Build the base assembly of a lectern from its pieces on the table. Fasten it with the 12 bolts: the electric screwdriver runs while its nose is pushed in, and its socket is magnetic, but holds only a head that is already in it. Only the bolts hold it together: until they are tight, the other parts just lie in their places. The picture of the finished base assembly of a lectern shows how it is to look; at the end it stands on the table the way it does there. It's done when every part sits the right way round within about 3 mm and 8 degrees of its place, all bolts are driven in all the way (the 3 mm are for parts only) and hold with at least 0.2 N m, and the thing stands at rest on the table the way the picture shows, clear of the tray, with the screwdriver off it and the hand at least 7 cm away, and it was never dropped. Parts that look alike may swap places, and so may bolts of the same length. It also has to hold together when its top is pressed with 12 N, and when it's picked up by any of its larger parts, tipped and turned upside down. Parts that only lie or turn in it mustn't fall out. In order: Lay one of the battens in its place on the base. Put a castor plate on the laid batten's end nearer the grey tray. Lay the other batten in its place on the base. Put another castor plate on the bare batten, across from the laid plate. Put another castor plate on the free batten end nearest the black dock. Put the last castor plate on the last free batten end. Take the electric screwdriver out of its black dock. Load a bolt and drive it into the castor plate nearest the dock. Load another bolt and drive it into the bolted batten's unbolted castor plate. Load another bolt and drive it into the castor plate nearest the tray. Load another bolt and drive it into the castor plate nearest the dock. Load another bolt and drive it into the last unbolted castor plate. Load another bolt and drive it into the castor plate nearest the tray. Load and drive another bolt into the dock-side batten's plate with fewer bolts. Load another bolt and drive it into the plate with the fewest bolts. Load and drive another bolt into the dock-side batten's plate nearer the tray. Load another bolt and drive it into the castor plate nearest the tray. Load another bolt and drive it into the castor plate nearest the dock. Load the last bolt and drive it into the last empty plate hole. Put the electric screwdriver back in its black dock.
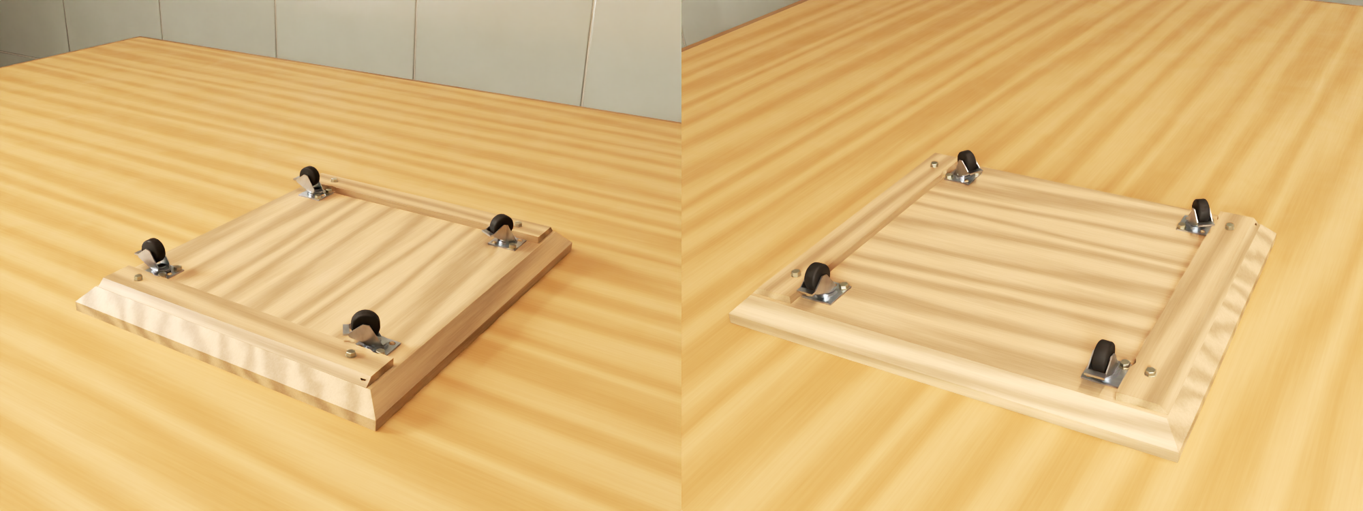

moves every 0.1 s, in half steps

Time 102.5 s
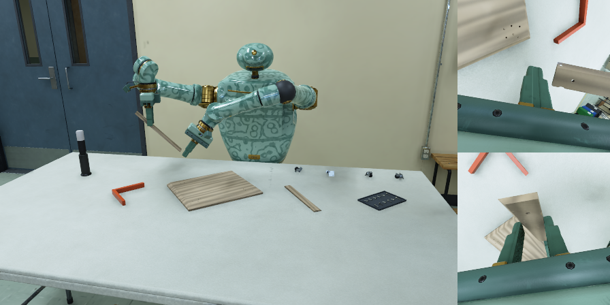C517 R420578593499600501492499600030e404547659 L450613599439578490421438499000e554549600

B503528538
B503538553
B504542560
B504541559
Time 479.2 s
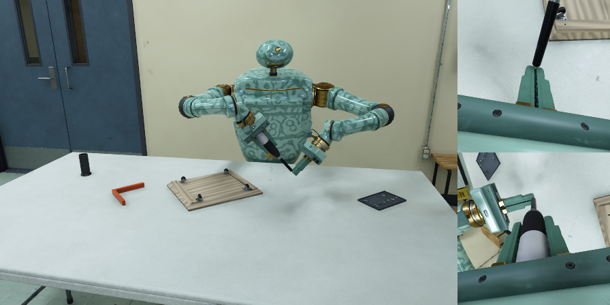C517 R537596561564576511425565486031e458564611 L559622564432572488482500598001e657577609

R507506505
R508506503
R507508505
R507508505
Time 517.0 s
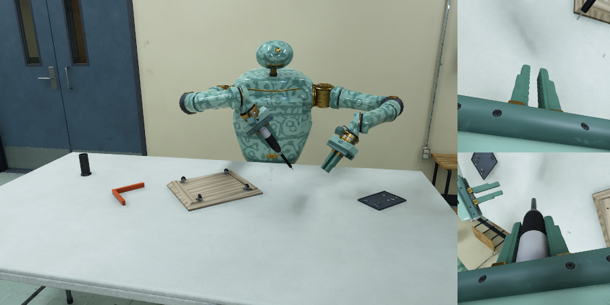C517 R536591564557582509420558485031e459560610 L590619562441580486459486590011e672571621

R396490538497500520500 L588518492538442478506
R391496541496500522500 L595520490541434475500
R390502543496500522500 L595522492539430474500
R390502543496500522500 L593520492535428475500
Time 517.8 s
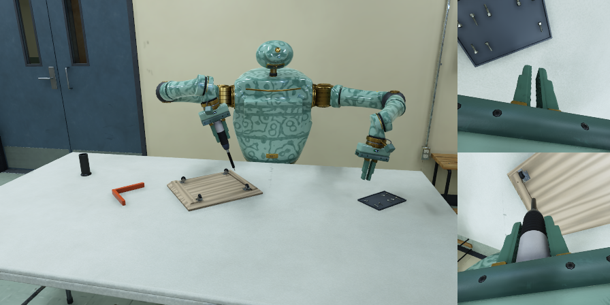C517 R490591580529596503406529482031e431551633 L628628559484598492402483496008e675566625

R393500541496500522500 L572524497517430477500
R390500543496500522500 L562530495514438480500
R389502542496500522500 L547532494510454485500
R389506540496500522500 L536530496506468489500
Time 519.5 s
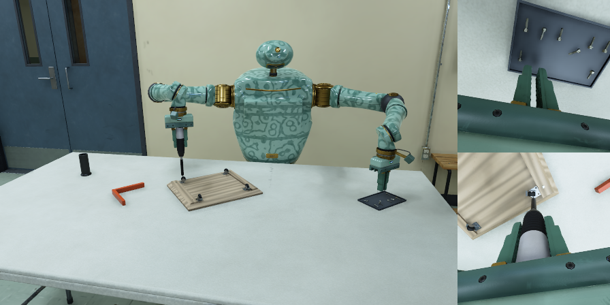C517 R448602595501600496402500481031e416555661 L642638558500600499413500450008e672568622

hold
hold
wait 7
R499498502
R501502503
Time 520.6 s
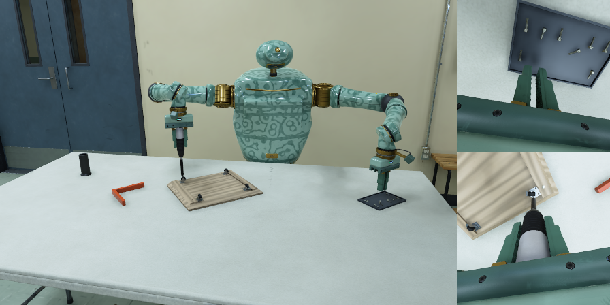C517 R448602595501600496402500481031e416555661 L642638558500600499413500450008e672568622

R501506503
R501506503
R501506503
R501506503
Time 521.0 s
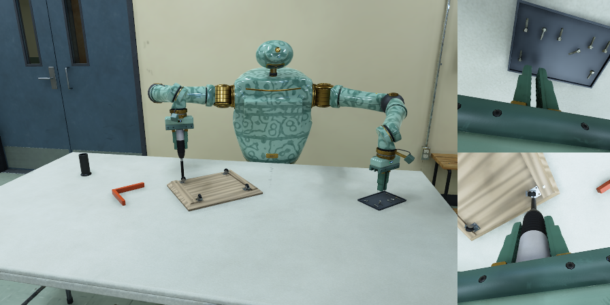C517 R449604595501600496402500481031e416556661 L642638558500600499413500450008e672568622

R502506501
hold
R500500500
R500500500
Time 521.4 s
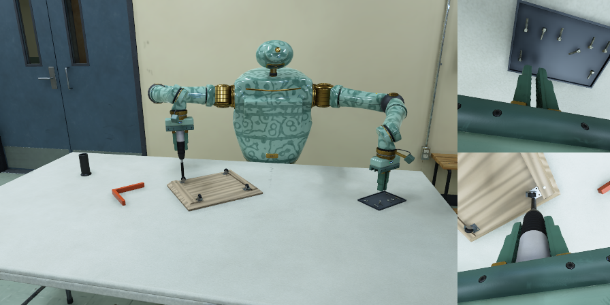C517 R449606595501600496402500481031e416556661 L642638558500600499413500450008e672568622

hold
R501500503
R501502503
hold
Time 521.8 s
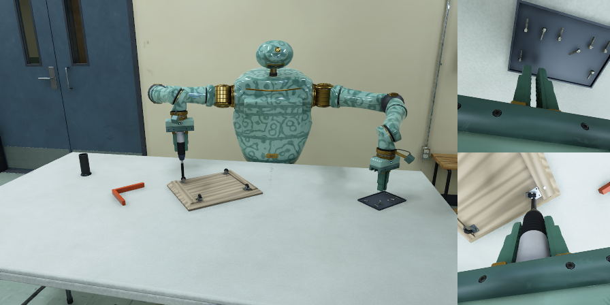C517 R449606595501600496402500481031e416557661 L642638558500600499413500450008e672568622

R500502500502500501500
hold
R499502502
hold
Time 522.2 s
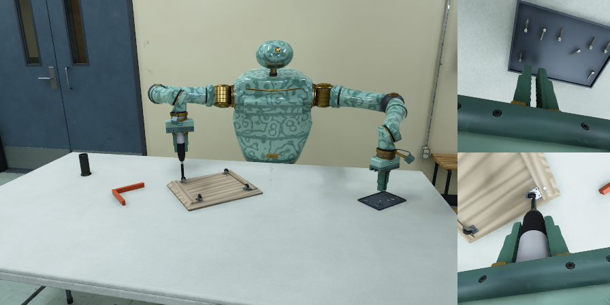C517 R449607594500600496402500481031e416557661 L642638558500600499413500450008e672568622

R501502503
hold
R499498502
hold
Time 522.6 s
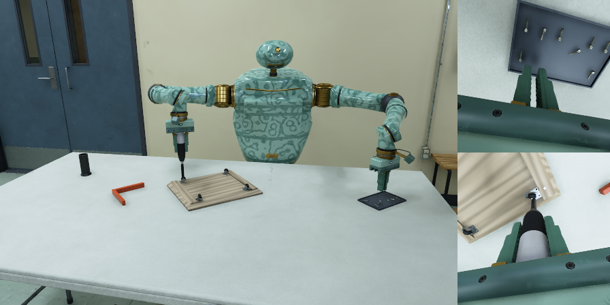C517 R449607594500600496402500481031e416557661 L642638558500600499413500450008e672568622

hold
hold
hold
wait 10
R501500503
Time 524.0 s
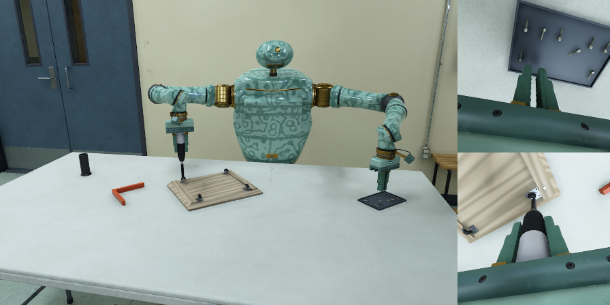C517 R449607594501600496402500481031e416557661 L642638558500600499413499450008e672568622

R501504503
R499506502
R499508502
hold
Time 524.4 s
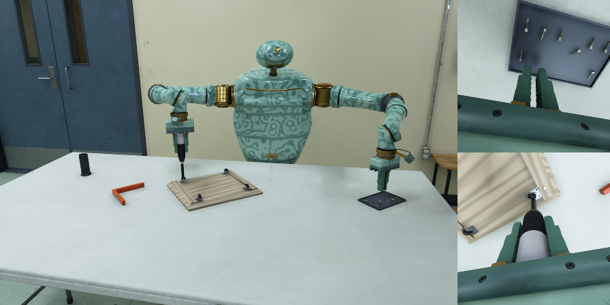C517 R449608594500600496402500481031e416557661 L642638558500600499413499450008e672568622

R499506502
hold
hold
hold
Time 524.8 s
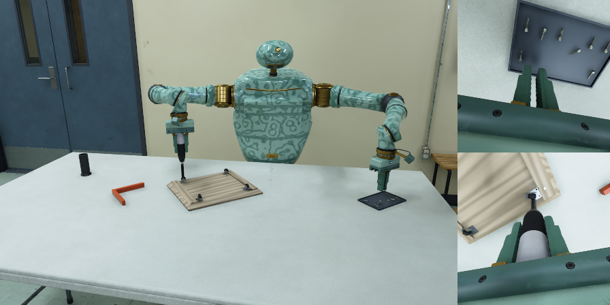C517 R449608594500600496402500481031e416557661 L642638558500600499413499450008e672568622

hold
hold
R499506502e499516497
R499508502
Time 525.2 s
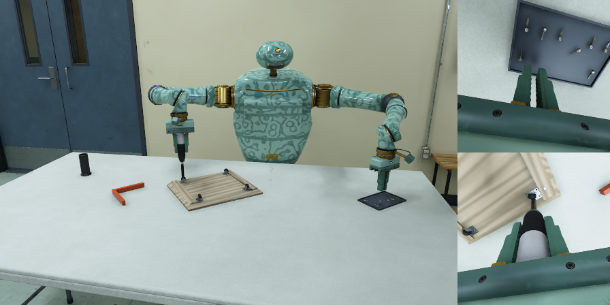C517 R449608594500600496402499481031e416558661 L642638558500600499413499450008e673568622

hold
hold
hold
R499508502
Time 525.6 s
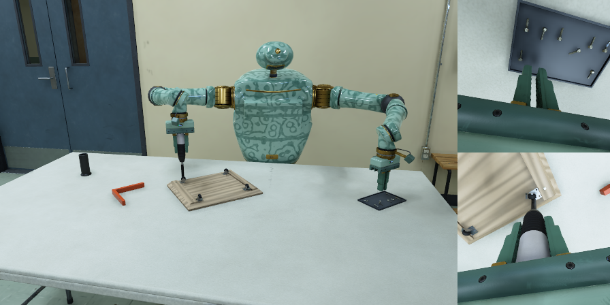C517 R449608594500600496402499481031e416559661 L642638558500600499413499450008e673569622

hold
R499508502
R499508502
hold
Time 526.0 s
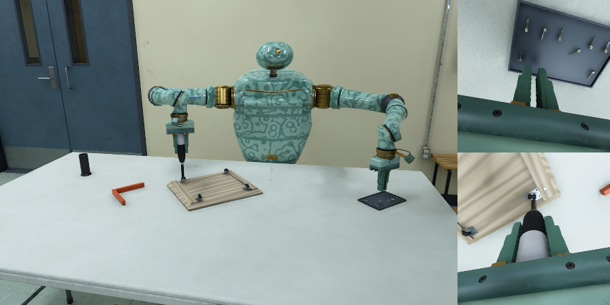C517 R449609594500600496402499481031e416559661 L642638558500600499413499450008e673569622

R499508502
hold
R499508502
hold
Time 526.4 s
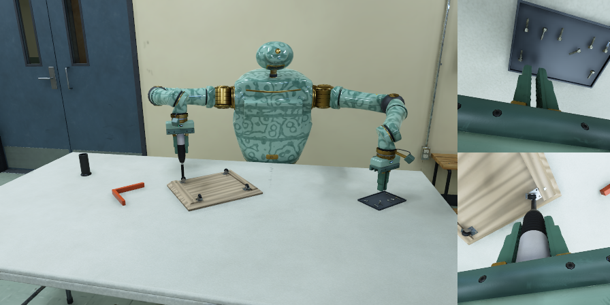C517 R449609594500600496402499481031e416559661 L642638558500600499413499450008e673569622

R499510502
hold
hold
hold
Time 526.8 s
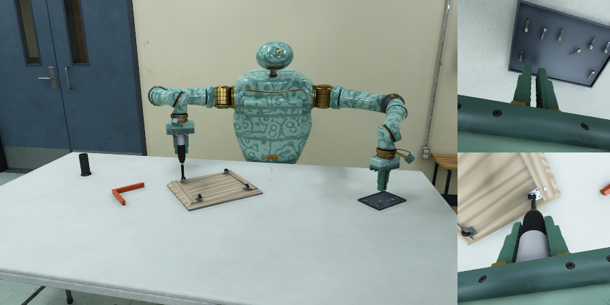C517 R449609594500600496402499481031e416559661 L642638558500600499413499450008e673569622

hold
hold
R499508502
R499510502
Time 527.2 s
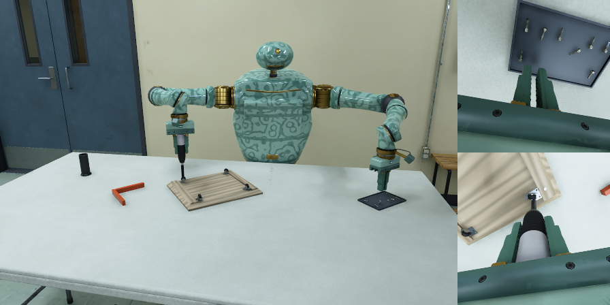C517 R449609594500600496402499481031e416559661 L642638558500600499413499450008e673569622

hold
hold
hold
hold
